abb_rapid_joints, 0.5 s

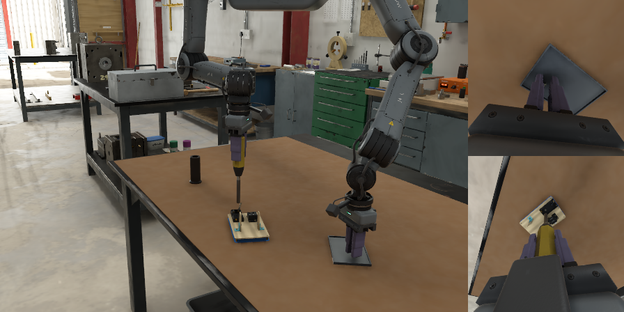R joints -4 10 -57 103 45 -93 101, 263 -27 223, 0 0 -100, -100 -2 0, 32. L joints 22 35 -67 55 -38 -26 -143, 348 327 27, 1 0 -100, -76 -65 0, 14. Torso joints 705. Base. Camera 1417 395 594, -89 -34 -29, -36 93 1
T_ROB_R: MoveAbsJ [-4.1,10.3,-56.7,102.9,45.5,-92.9,101.4], vmax, fine, tool0;
T_ROB_R: g_MoveTo 32.0;
T_ROB_L: MoveAbsJ [22.3,34.9,-66.7,55.3,-37.9,-25.7,-143.5], vmax, fine, tool0;
T_ROB_L: g_MoveTo 13.9;
Set_torso [704.5];
Set_base [0.0,0.0,0.0];

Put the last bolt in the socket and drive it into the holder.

T_ROB_R: MoveAbsJ [-3.9,10.4,-56.9,103.0,45.5,-93.1,101.5], vmax, fine, tool0;
T_ROB_R: g_MoveTo 0.0;
T_ROB_L: MoveAbsJ [21.2,39.6,-65.8,62.9,-39.8,-27.4,-140.7], vmax, fine, tool0;
Set_base [-0.1,0.1,0.0];
